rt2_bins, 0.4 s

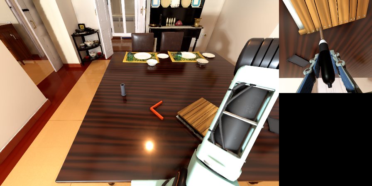R 506 -517 210, 26 -41 -87, 85 53 0, 29. Base. Camera 5 134 687, 75 0 -66, -1 -100 0

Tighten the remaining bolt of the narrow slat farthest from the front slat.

0 120 123 131 128 128 128 254 128 128 128
